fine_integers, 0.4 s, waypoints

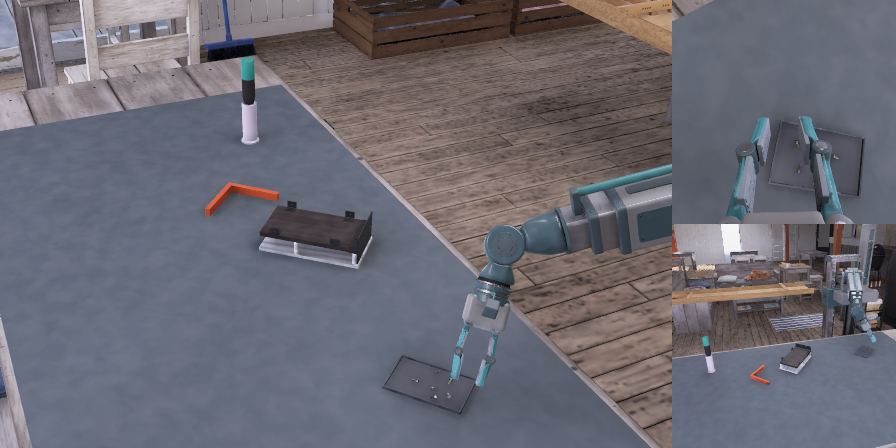R 596 -105 79, 46 38 -80, 78 -61 16, 31. Base. Camera 1311 812 1097, -38 -76 -54, -90 43 2
59572,-10470,7856,-25442,-13236,-9267,3137,0,0,0

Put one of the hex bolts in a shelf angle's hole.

56764,-17750,4653,-22928,-8303,-14104,2296,-4,-22,0
